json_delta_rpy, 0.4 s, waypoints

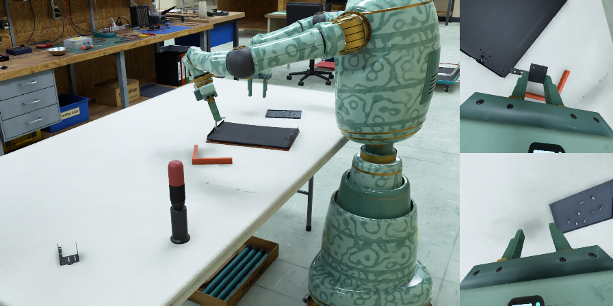R 562 -128 80, 1 1 -100, -98 -22 -2, 52. L 488 308 116, -35 -5 -94, -64 75 19, 31. Base. Camera -386 1655 648, 48 -79 -38, -86 -52 -2

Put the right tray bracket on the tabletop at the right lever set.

{"right": {"position": {"x": 0.0, "y": -0.2, "z": -0.1}, "rotation": {"roll": 0.0, "pitch": 0.0, "yaw": 0.1}}, "left": {"position": {"x": 41.1, "y": -55.6, "z": -14.1}, "rotation": {"roll": -6.6, "pitch": -8.0, "yaw": -24.6}, "grip": 0.00}, "base": {"forward": 0.0, "left": -0.2, "turn_left": 0.0}}
